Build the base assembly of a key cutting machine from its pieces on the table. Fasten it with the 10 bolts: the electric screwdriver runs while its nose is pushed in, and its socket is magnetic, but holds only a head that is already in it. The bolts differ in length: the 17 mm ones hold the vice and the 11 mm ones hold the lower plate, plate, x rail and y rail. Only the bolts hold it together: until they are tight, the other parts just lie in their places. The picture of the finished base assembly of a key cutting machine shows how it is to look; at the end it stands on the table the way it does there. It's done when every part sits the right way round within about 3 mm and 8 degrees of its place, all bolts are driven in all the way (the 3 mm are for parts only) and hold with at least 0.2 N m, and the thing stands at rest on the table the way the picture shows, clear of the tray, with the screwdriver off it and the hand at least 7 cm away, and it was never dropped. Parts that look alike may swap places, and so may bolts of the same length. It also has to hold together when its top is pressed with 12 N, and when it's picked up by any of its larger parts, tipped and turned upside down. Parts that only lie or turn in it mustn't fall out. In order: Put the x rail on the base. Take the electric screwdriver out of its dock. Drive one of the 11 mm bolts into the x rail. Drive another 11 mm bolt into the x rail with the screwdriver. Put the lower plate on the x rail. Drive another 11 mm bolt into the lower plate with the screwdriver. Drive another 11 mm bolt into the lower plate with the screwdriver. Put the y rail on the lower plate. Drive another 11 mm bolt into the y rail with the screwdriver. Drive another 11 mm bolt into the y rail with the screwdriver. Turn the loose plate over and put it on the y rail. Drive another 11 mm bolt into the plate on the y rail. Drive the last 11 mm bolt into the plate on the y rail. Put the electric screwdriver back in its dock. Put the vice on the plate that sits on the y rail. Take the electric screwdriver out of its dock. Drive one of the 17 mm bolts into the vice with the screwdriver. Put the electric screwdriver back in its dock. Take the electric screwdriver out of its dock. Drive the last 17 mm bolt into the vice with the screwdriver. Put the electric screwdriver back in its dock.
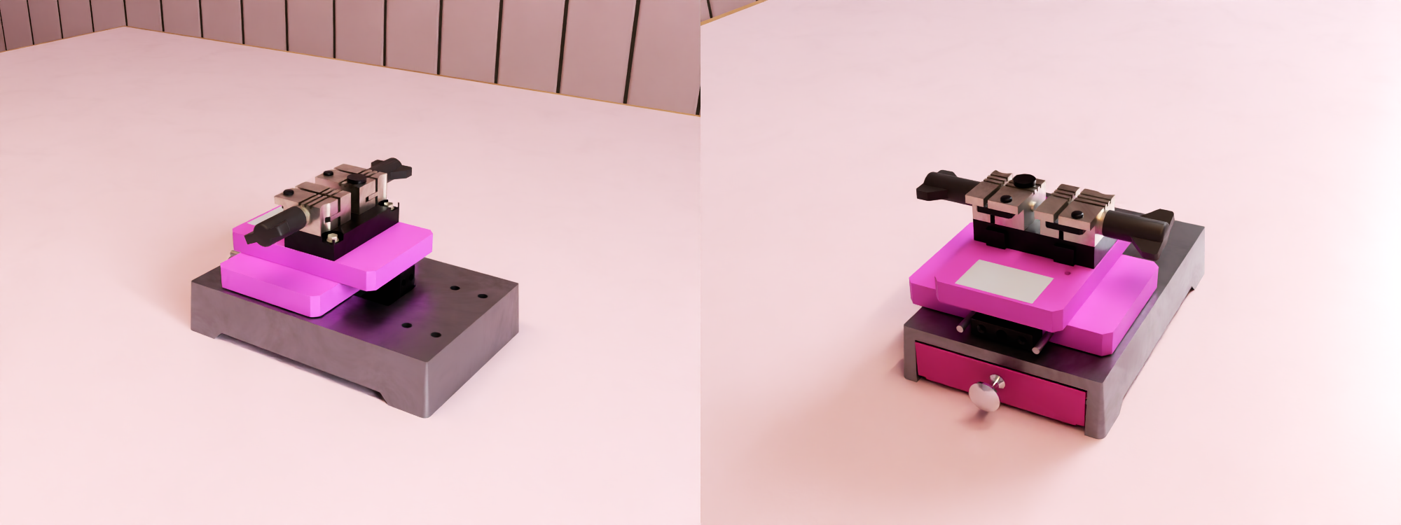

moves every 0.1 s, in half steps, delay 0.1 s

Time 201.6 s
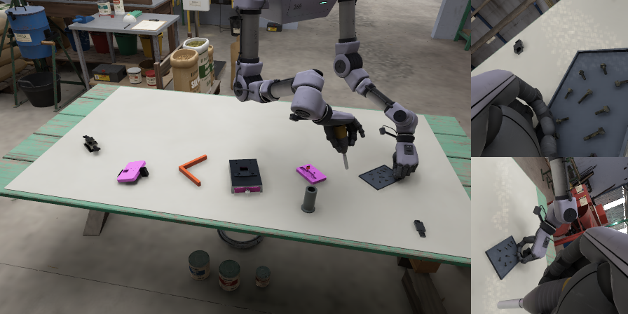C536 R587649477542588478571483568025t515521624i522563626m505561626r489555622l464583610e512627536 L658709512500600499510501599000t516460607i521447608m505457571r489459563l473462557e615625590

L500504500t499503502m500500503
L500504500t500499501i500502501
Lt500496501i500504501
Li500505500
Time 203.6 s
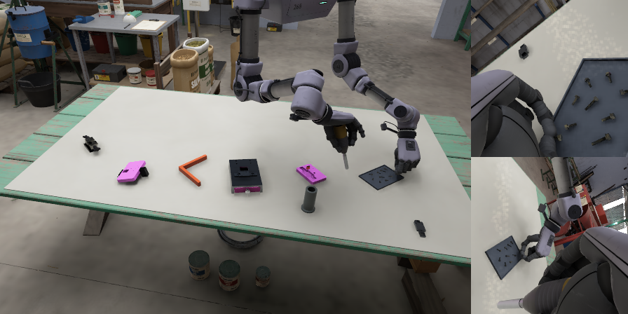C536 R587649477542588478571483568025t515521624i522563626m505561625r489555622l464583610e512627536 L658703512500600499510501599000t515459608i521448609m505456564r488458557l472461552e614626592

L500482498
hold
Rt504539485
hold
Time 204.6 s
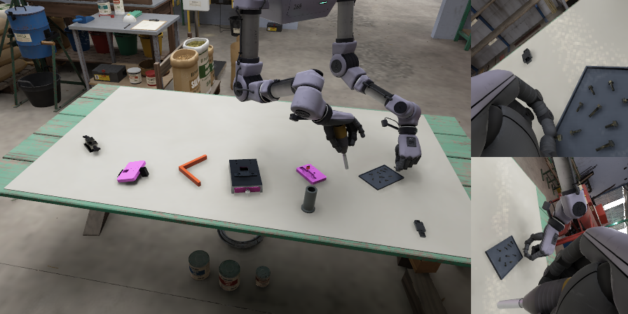C536 R587649477542588478571483568025t515521624i522563626m505561625r489555622l464583610e512627536 L658700512500600499510501599000t515459608i521448609m505455564r488458557l472461552e612626593

hold
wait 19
Li500504497
hold
hold
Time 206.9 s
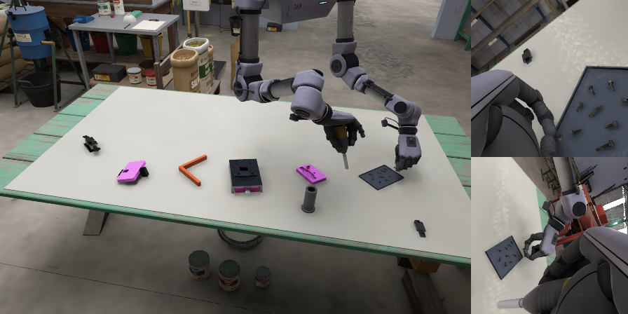C536 R587649477542588478571483568025t515521624i522563626m505561625r489555622l464583610e512627536 L658700512500600499510501599000t516459608i521448610m505455564r488458557l472461552e612626593

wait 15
Lt502496498
hold
hold
hold
hold
R503494497501498496500 L499494496499500504500
R508490492504498491500 L495488489496500509500
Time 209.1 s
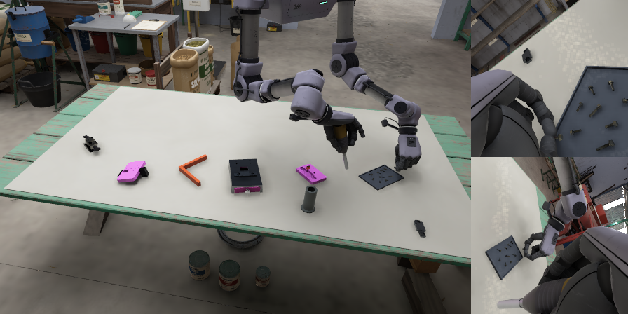C536 R587649477542588478571483568025t515521624i522563626m505561625r489555622l464583610e512627536 L658700512499600499510501599000t516459608i521448609m505455564r488458557l472461552e612626593

R517484484508498480500t504539485 L492476475493498516500
R525476476513496468500 L485462462491496523500
R532466468517494459500 L479450452488494529500
R538460460522492452500 L473440447486494536500
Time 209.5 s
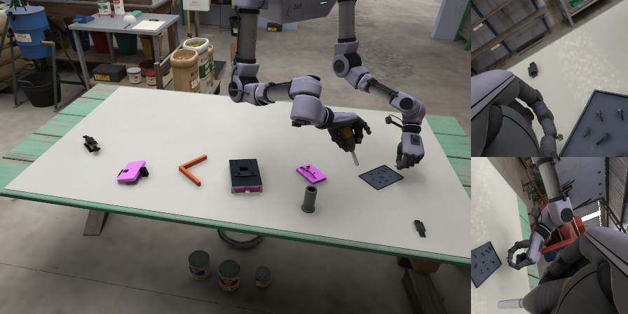C536 R592645474558580486564466568025t515521624i522563626m505561625r489555622l464583610e507626529 L655693506486599493508508599000t516459608i521448609m505455564r488458557l472461552e614625591

R540460460523492448500 L475438444486494538500
R542460460523494448500 L477440444487494540500
R541460464520494452500 L474440442485494540500
R538462469517494457500 L474438442485496540500
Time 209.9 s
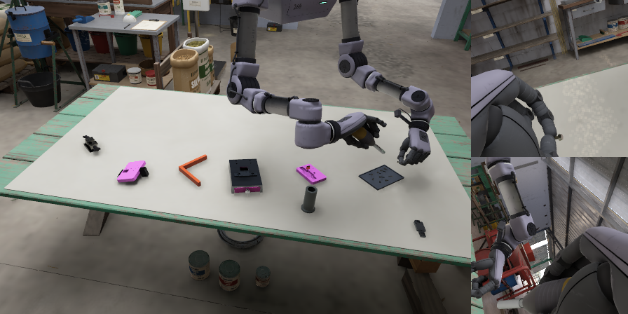C536 R601636466584555501542434563025t515521624i522563625m505561625r489555622l464583610e507622515 L648680494460590482499519598000t516459608i521448609m505455564r488458557l472461552e619624586

R528472477513496466500 L474440442487496540500
R517484484509498477500 L475442444489496540500
R508492492506498488500 L474448449488496538500
L475454452489496533500
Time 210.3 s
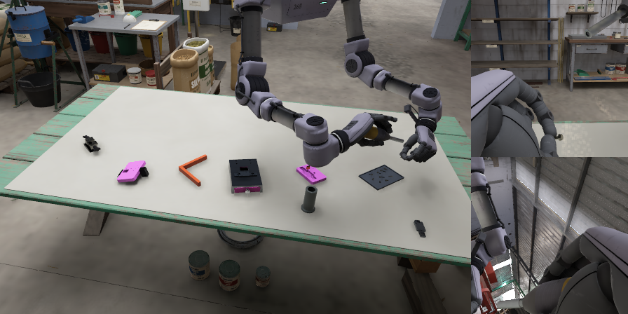C536 R607630462594534507524422557025t515521624i522563625m505561625r489555622l464583610e513619508 L642667481437573473489526596000t516459608i521448609m505455564r488458557l472461552e623621580

L481464463492496527500
L490476476496498517500
L495488489498498509500
L499494494
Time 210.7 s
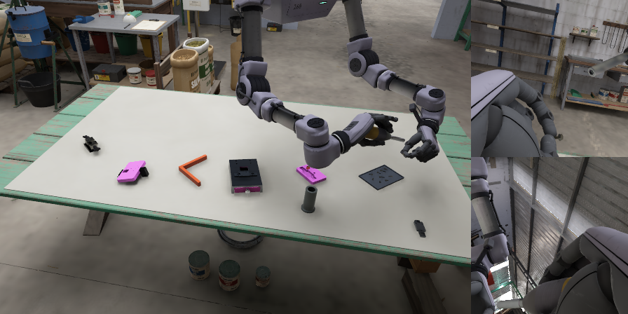C536 R607630462594534508523421557025t515521624i522563625m505561625r489555622l464583610e514618507 L638659474426560468483529594000t516459608i521448609m505455564r488458557l472461552e625618575

hold
hold
hold
hold
hold
hold
Ri498474488
hold
hold
hold
hold
hold
hold
hold
hold
Rt505539485
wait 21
Rt506539485
hold
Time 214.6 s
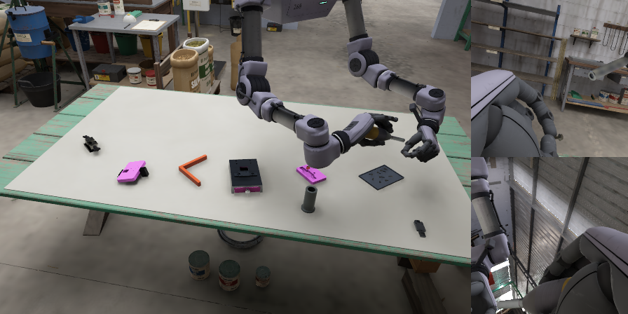C536 R607630462594534508523421557025t515521624i522563625m505561625r489555622l464583610e514618507 L638659474426559468482529594000t516459608i521448609m505455564r488458557l472461552e625618575

hold
hold
Rt504539485
hold
R502502501500502502500 L504504501500498500500
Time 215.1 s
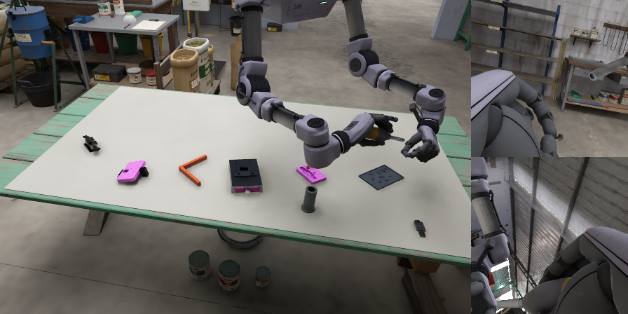C536 R607630462594534508523421557025t516521624i522563625m505561625r489555622l464583610e514618507 L638659474426559468482529594000t516459608i521448609m505455564r488458557l472461552e625618575

R507510504501504504500 L509512502501492498500
R513524513499506506500 L518530506501480498500
R520538522500510510500 L527546508501466498500
R528552531503516512500 L536564514502456500500
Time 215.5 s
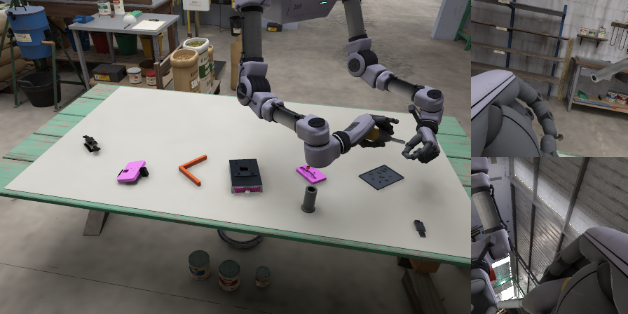C536 R609632463593536505527422556025t515521624i522563625m505561625r489555622l464583610e515619509 L640662474429560463476529593000t516459608i521448609m505455564r488458557l472461552e624619577

R537566537503520514500 L542578515499446502500
R540570538502522516500 L544580514497446503500
R540568540500524516500 L540574511497450505500
R537564537499522515500 L531558509497460505500
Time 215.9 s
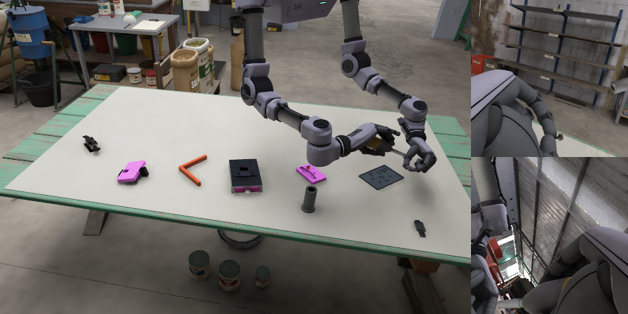C536 R616646470589545494542424550025t515521624i522563625m505561625r489555622l464583610e519624522 L649677476446559440445528578000t516459608i521448609m505455564r488458557l472461552e620622583

R536560533501520512500 L521540510497472503500
R536552524500516508500 L513522505499484502500
R534542515499512506500
R530532503 L501502498500498500500
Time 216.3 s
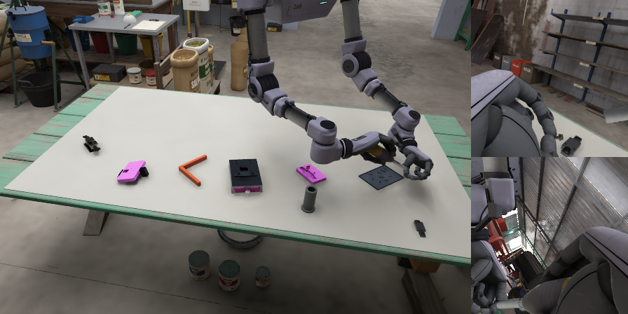C536 R624660477583552481555428543025t515521624i522563625m505560625r489555622l464583610e525626533 L654686478458556429428528564000t516459608i521448609m505455564r488458557l472461552e621622584

R524520497500504502500
R517512494 L500500500
R511508495
R507504496
